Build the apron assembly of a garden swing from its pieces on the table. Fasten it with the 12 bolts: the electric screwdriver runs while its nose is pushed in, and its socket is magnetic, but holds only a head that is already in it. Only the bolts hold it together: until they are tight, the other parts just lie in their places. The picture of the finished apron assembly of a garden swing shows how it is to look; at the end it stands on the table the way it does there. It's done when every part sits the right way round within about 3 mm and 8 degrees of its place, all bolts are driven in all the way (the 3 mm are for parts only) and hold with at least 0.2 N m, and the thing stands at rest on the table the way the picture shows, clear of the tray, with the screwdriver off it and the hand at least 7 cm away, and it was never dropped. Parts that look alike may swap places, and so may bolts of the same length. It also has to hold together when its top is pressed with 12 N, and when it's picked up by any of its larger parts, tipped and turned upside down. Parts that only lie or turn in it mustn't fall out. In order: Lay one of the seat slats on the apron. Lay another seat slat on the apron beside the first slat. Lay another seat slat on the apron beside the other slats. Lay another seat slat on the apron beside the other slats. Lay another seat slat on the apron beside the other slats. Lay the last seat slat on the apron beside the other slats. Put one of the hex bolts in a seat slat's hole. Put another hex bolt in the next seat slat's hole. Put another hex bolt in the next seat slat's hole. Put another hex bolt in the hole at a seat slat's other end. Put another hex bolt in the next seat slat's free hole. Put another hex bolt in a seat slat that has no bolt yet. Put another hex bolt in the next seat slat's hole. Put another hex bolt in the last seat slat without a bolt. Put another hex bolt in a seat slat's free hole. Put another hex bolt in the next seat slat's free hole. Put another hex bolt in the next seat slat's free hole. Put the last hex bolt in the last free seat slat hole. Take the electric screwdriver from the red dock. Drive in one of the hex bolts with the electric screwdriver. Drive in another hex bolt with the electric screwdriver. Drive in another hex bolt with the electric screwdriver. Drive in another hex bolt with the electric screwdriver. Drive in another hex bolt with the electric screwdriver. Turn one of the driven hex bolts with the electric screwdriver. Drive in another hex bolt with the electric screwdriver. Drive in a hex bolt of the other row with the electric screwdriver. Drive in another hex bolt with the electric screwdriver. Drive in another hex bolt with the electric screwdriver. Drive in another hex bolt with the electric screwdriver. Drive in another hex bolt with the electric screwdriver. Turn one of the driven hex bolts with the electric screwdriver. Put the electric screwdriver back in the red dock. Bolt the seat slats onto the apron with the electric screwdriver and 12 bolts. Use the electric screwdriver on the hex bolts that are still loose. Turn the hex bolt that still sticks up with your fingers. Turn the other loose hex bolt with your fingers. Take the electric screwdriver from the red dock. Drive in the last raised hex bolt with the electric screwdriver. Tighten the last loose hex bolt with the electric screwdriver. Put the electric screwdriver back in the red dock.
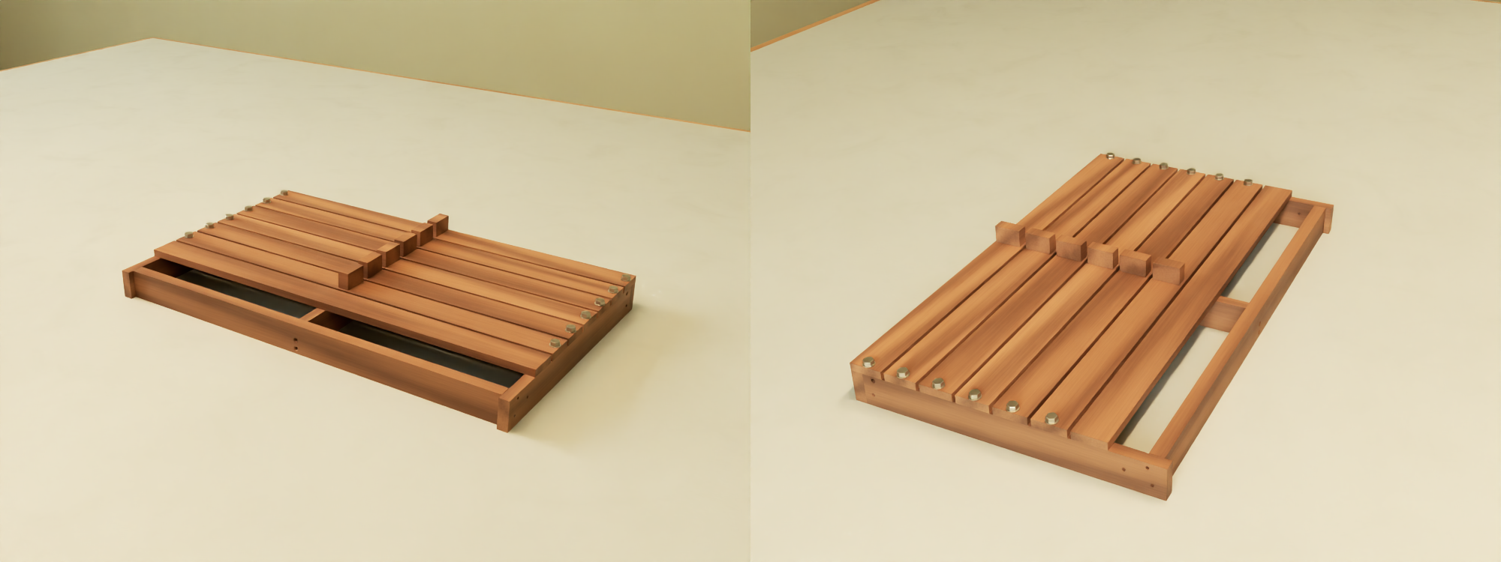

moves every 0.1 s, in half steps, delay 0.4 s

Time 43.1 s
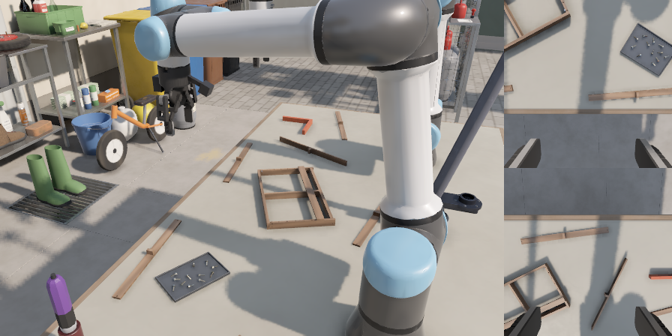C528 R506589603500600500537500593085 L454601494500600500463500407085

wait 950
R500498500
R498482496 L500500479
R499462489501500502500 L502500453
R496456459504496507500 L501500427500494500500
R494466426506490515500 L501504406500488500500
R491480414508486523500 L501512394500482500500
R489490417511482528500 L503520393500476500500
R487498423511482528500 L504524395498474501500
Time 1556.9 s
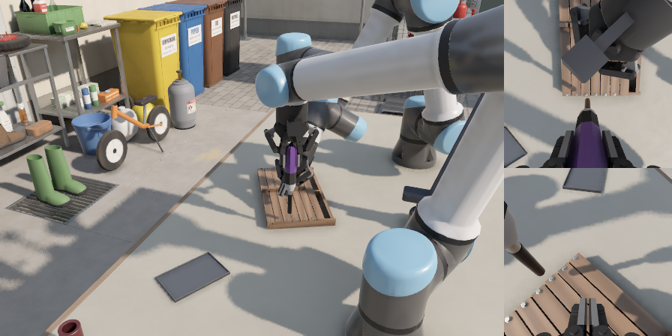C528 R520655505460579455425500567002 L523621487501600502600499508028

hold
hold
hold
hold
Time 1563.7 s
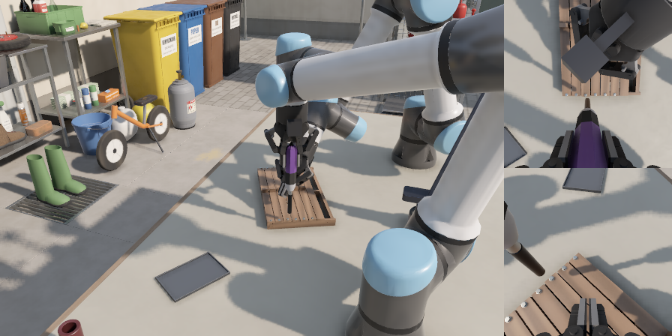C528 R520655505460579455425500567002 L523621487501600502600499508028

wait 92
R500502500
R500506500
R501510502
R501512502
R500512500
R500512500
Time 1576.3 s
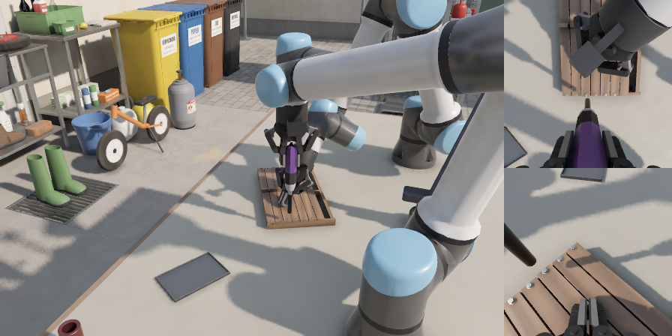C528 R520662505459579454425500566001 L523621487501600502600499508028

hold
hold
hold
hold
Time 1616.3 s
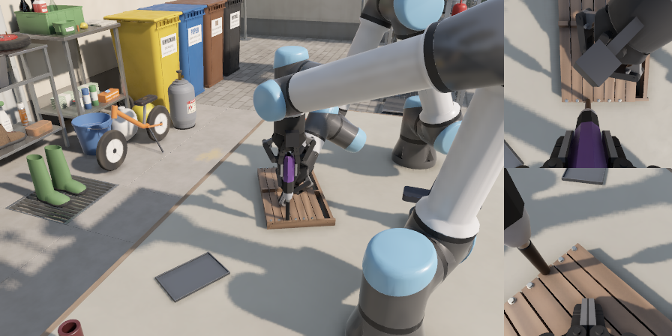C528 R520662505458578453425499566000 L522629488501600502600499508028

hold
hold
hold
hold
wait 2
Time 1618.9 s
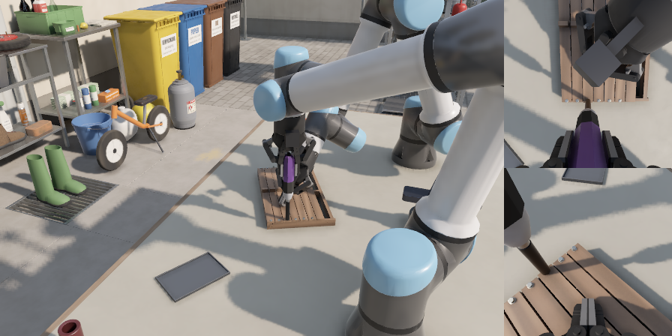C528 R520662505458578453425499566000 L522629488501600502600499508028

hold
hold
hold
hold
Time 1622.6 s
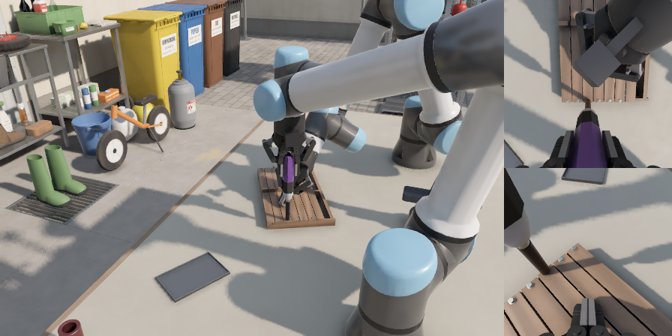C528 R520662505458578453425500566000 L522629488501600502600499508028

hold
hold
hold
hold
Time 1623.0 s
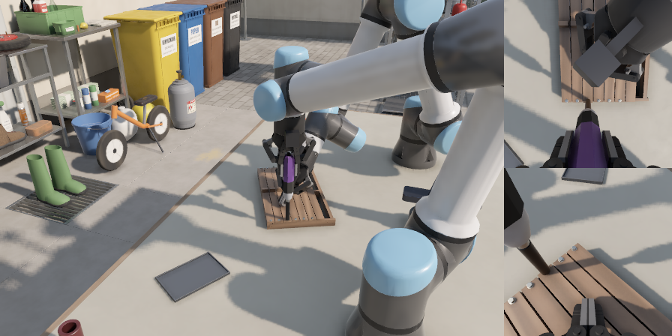C528 R520662505458578453425500566000 L522629488501600503600499508028

L502506499
L502504499
L502504499
L500504500
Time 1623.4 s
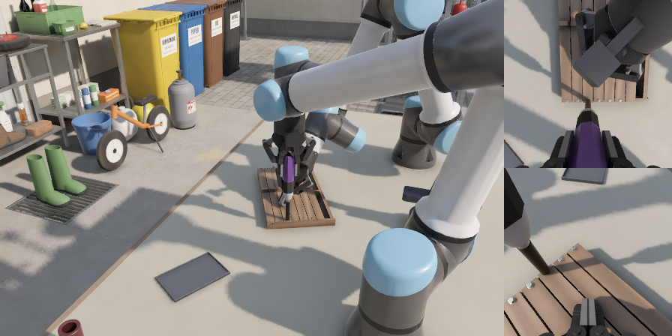C528 R520662505458578453425499566000 L522629488501600502600499508028

L500502500
hold
hold
L502504499
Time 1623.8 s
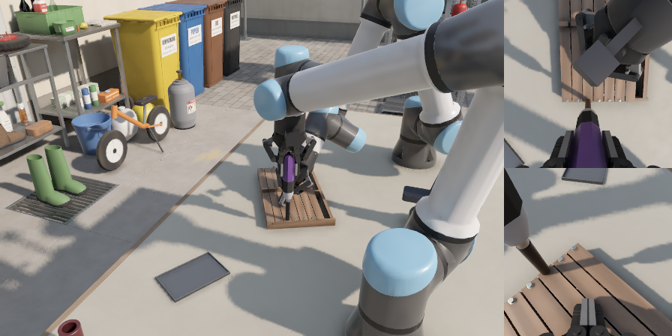C528 R520662505458578453425500566000 L522628488500600503600499508028

L502502499
hold
hold
hold
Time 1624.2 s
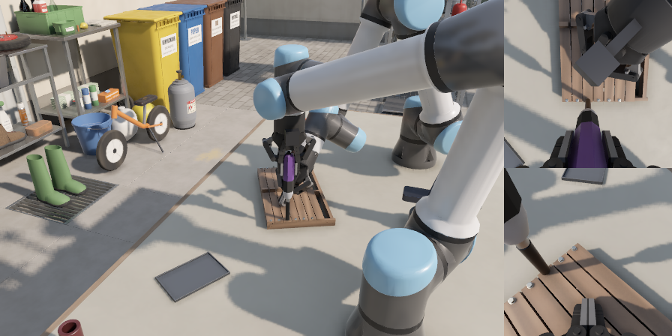C528 R520662505458578453425499566000 L522628488501600502600499508028

hold
hold
hold
hold
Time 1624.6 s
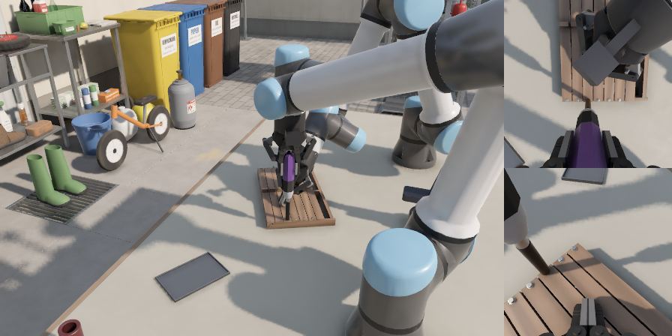C528 R520662505458578453425499566000 L522628488500600503600499508028

hold
hold
hold
L500506500
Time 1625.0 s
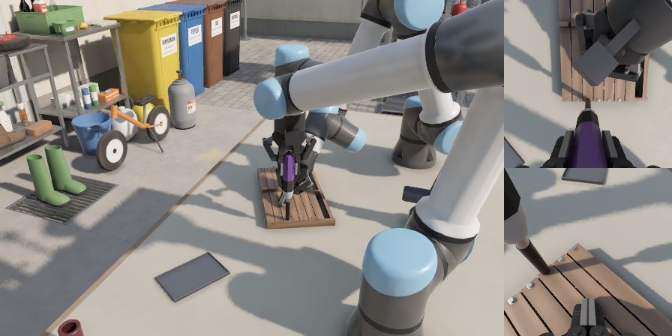C528 R520662505458578453425499566000 L522628488500600503600500508028

L500510500
hold
L502508499
L502510499
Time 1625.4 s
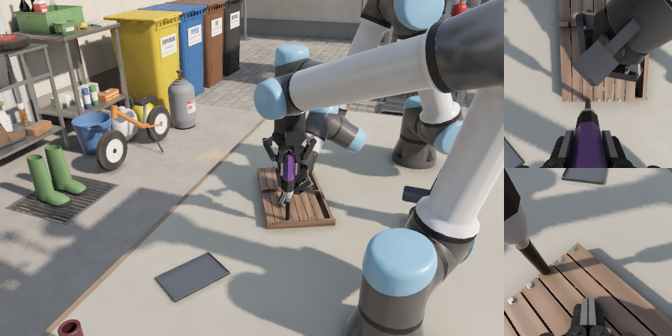C528 R520662505458578453425500566000 L522628488500600503600499508028

hold
L500510500
hold
L500512500
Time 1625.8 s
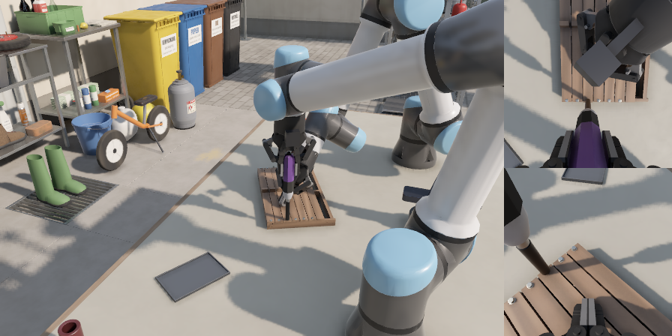C528 R520662505458578453425499566000 L522628488500600503600499509028

hold
L502512499
hold
hold
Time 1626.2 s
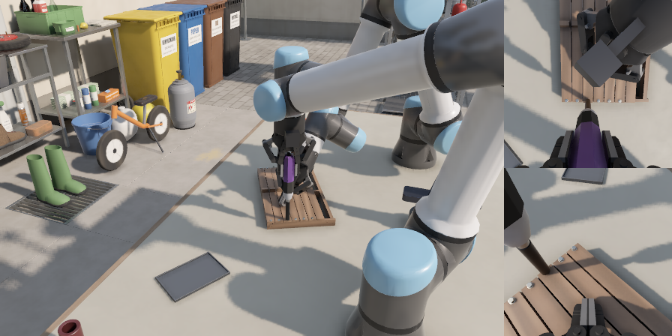C528 R520662505458578453425499566000 L522629488501600503600499509028

hold
hold
hold
hold
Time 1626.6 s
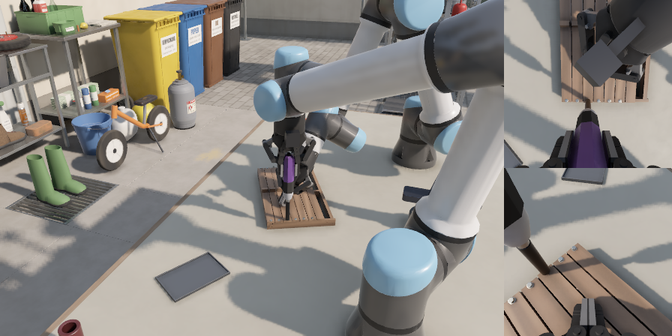C528 R520662505458578453425499566000 L522629488500600503600499509028

hold
hold
hold
hold
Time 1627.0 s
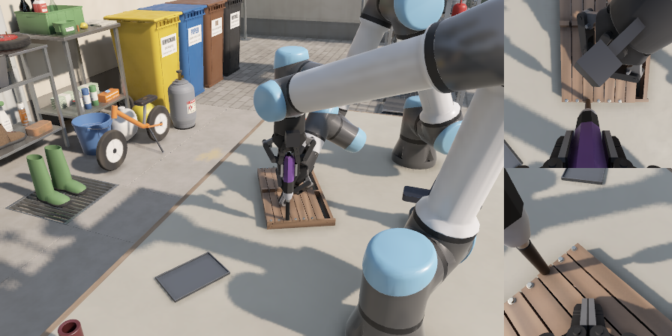C528 R520662505458578453425499566000 L522629488500600503600499509028

hold
hold
hold
hold
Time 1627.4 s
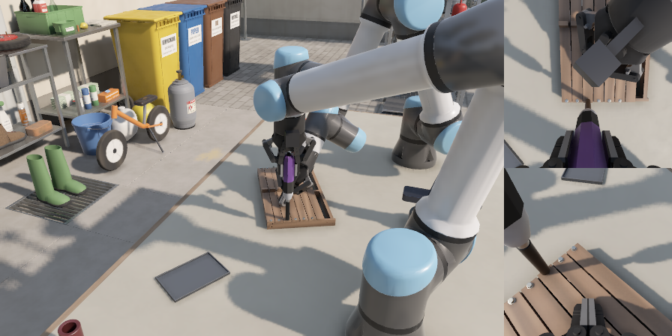C528 R520662505458578453425499566000 L522629488501600503600499508028

hold
hold
hold
hold
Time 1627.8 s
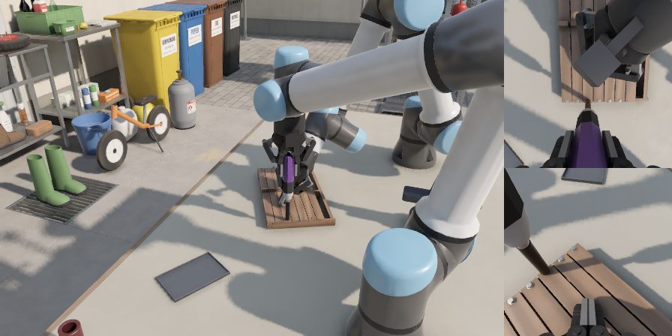C528 R520662505458578453425499566000 L522629488501600503600499508028

hold
hold
hold
hold
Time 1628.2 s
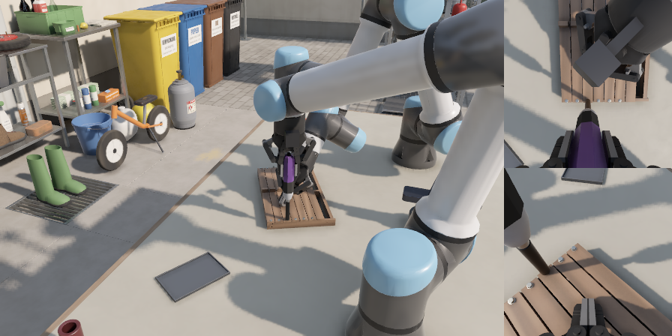C528 R520662505458578453425499566000 L522629488501600503600499508028

hold
hold
hold
L502506499
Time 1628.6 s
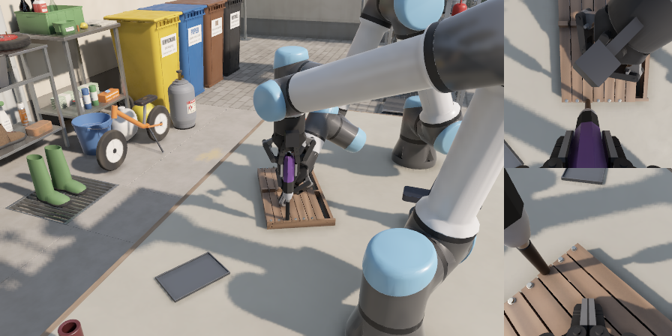C528 R520662505458578453425499566000 L522629488501600503600499508028

L502504499
L502504499
L502504499
L502502499
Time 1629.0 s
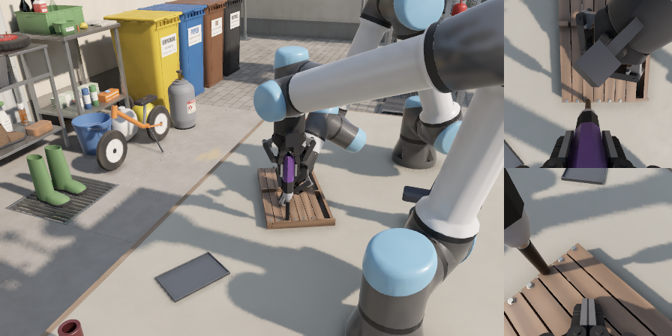C528 R520662505458578453425499566000 L522629488500600503600499508028

hold
hold
L500502500
hold
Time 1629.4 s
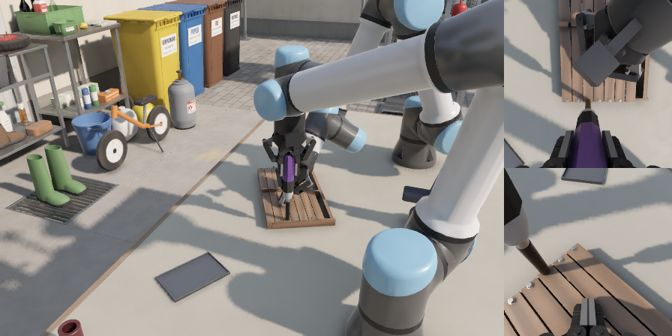C528 R520662505458578453425499566000 L522628488500600503600500508028

hold
hold
hold
hold
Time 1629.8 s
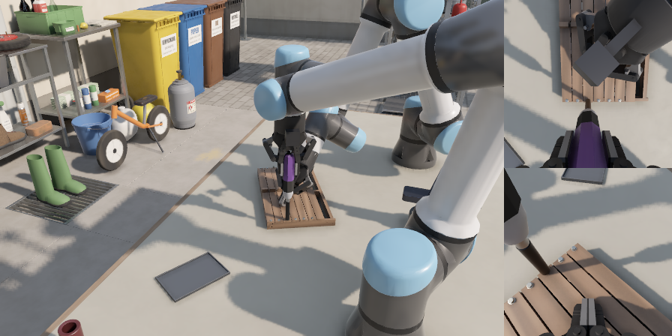C528 R520662505458578453425499566000 L522628488500600503600499508028

hold
hold
hold
hold
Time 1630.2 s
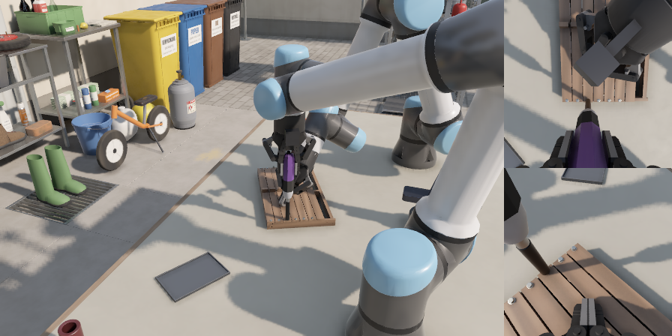C528 R520662505458578453425499566000 L522628488500600503600499508028

hold
L502506499
L502508499
L502510499
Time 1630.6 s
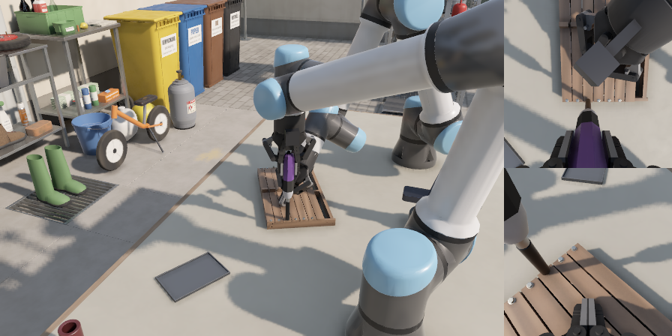C528 R520662505458578453425499566000 L522628488500600503600499508028

L500510500
hold
L500508500
L502510499
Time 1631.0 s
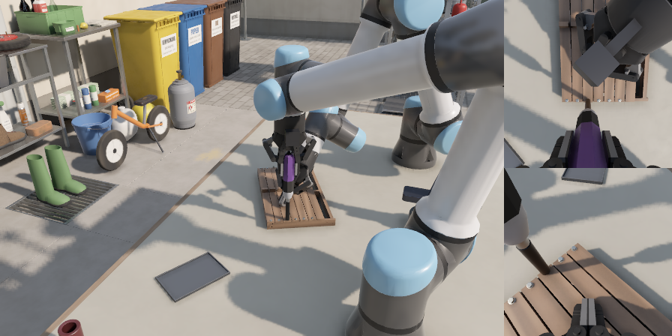C528 R520662505458578453425499566000 L522628488500600503600500508028

hold
L502512499
hold
hold
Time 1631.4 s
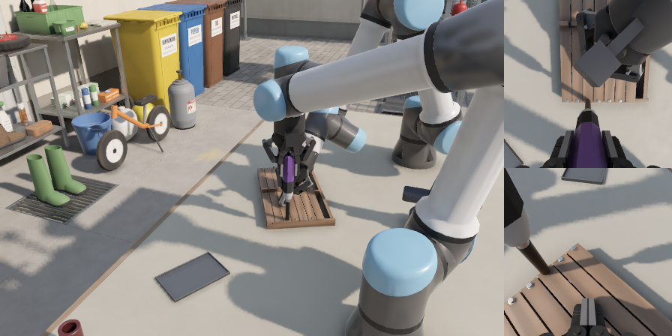C528 R520662505458578453425499566000 L522629488501600503600499508028

hold
hold
hold
hold
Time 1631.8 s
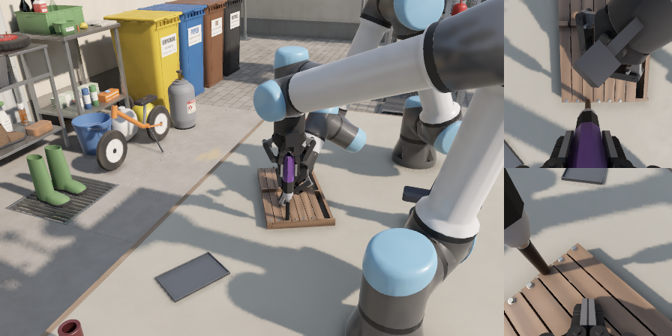C528 R520662505458578453425499566000 L522629488500600503600499508028

hold
hold
hold
hold
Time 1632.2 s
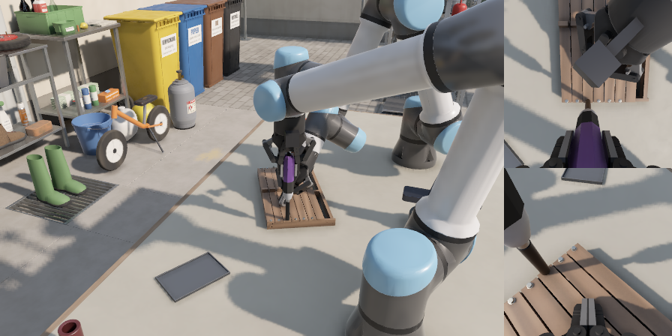C528 R520662505458578453425499566000 L522629489500600503600499508028

hold
hold
hold
hold
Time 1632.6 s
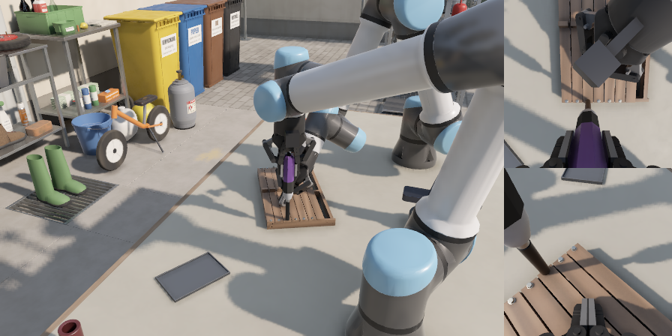C528 R520662505458578453425499566000 L522629488500600503600499508028

hold
L501512497
hold
hold
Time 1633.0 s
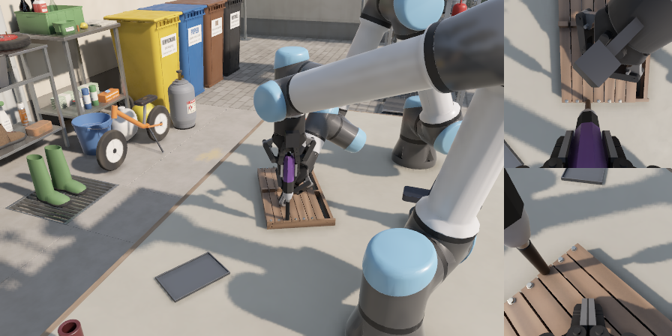C528 R520662505458578453425499566000 L522629489500600503600499508028

L502512499
hold
hold
hold
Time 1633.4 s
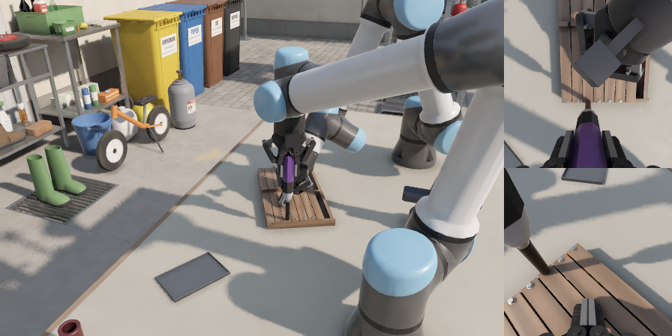C528 R520662505458578453425499566000 L522629488500600503600499508028

hold
hold
hold
hold
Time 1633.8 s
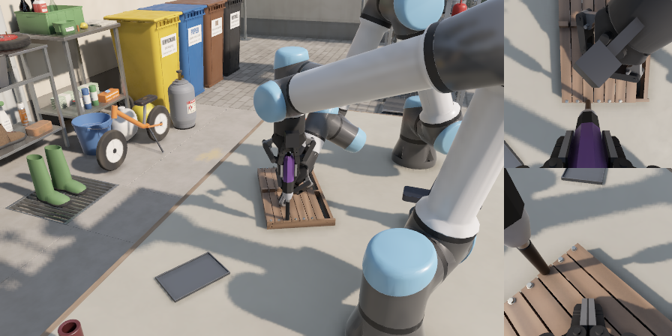C528 R520662505458578453425499566000 L522629489500600503600499508028

hold
hold
hold
hold
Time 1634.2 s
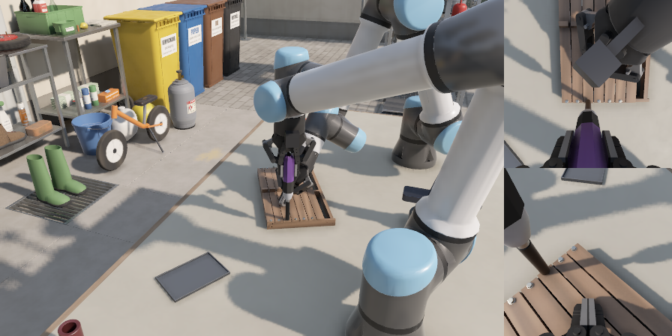C528 R520662505458578453425499566000 L522629488501600503600499508027

hold
hold
hold
hold
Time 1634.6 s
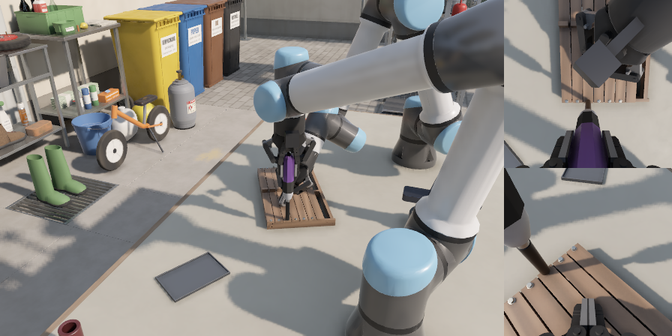C528 R520662505458578453425499566000 L522629488500600503600499508028

hold
hold
hold
hold
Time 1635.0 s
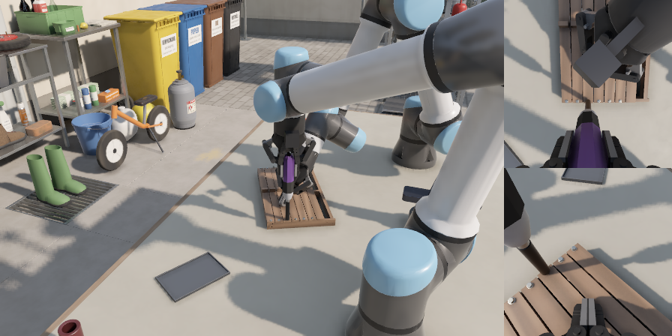C528 R520662505458578453425499566000 L522629488500600503600499508028

hold
hold
hold
hold
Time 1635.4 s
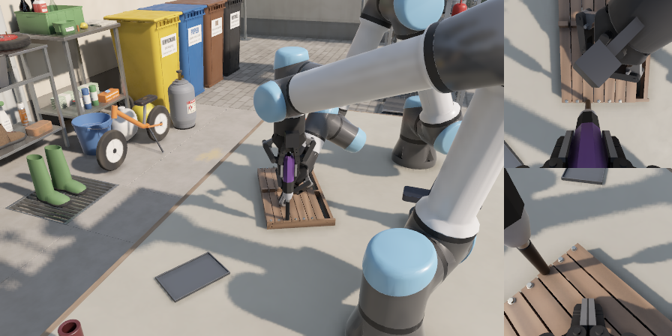C528 R520662505458578453425499566000 L522629488500600503600499508028

hold
hold
hold
hold
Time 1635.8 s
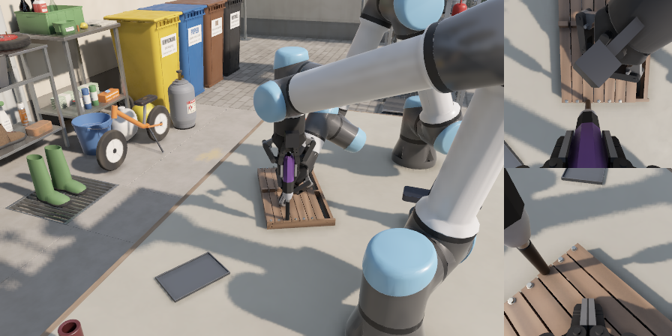C528 R520662505458578453425499566000 L522629488500600503600499508028

hold
hold
hold
L502512499
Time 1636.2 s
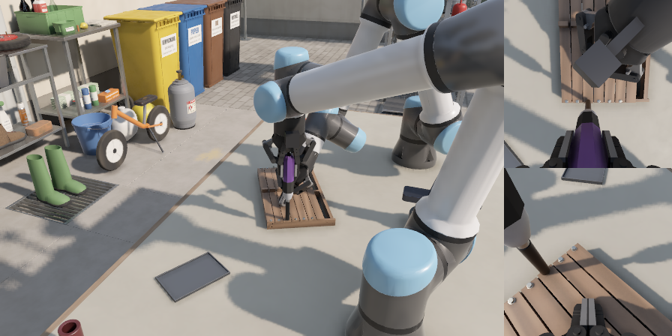C528 R520662505458578453425499566000 L522629488500600503600499508028

hold
hold
hold
hold
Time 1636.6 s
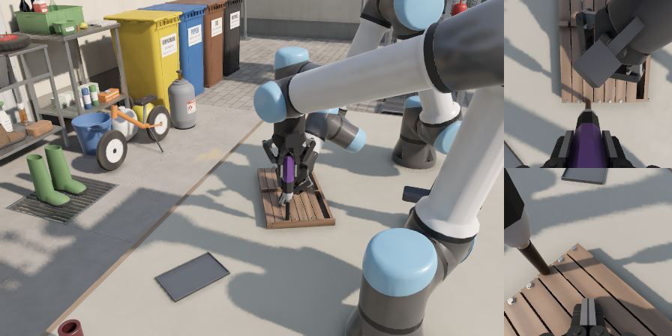C528 R520662505458578453425499566000 L522629488500600503600499508028

hold
hold
hold
hold
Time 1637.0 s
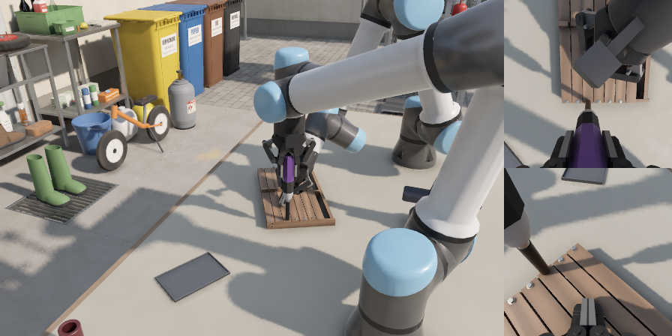C528 R520662505458578453425499566000 L522629489500600503600499508027

hold
hold
L502512499
hold
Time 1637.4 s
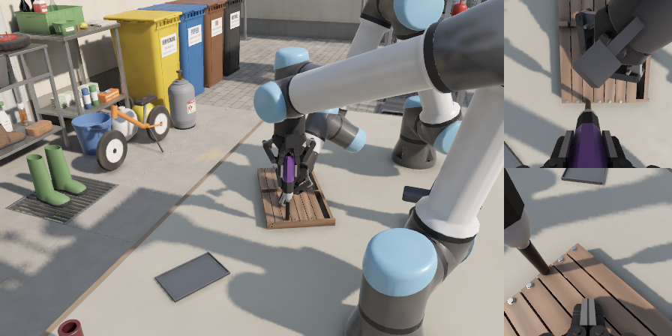C528 R520662505458578453425499566000 L522629489501600503600499508027

hold
hold
hold
hold
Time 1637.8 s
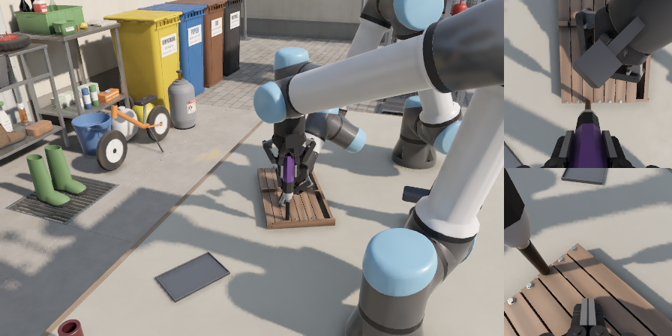C528 R520662505458578453425499566000 L522629489500600503600499508027

hold
hold
L501512497
hold
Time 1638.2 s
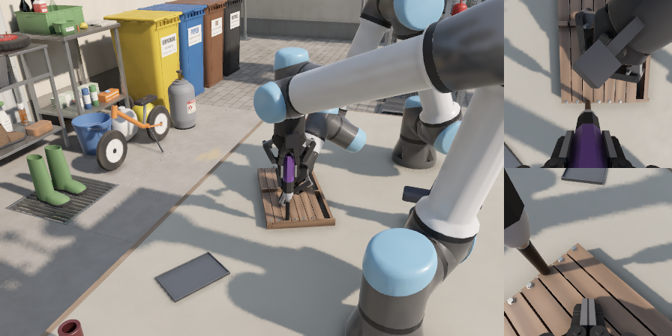C528 R520662505458578453425499566000 L522629489500600503600499508027

hold
hold
hold
hold
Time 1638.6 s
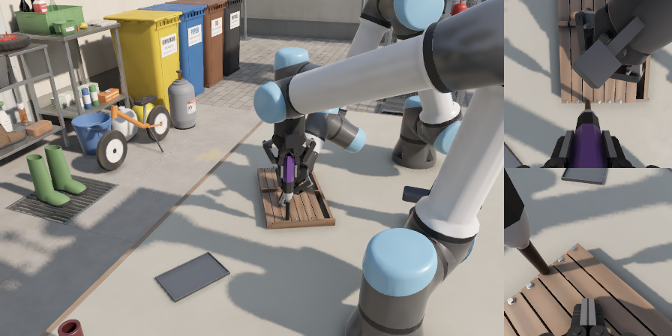C528 R520662505458578453425499566000 L522629488500600503600499508027

hold
hold
hold
hold
